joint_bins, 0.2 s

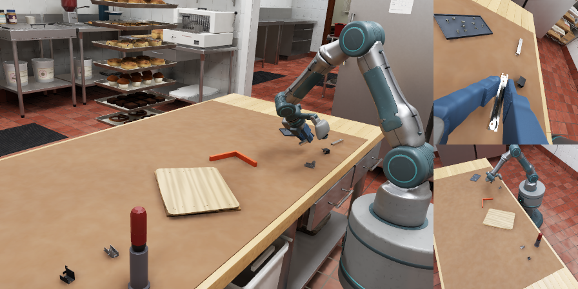R joints 13 29 113 -59 58 -60, 469 -284 65, -19 -71 -68, -98 9 18, 12. Torso joints 6. Base. Camera -98 1220 609, 53 -77 -36, -81 -59 7

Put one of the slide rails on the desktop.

128 125 127 133 129 125 24 128 128 128 128
